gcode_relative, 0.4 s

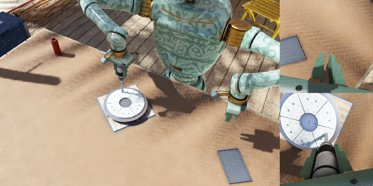R 477 -166 169, 1 1 -100, 1 -100 -1, 33. L 432 350 122, 0 1 -100, -99 -15 0, 10. Base. Camera 1157 340 976, -57 -34 -75, -51 86 0

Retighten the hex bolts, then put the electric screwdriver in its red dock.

T1 G91 G1 X0.3 Y0.1 Z13.8 A0.0 B0.0 C0.0 S22.6
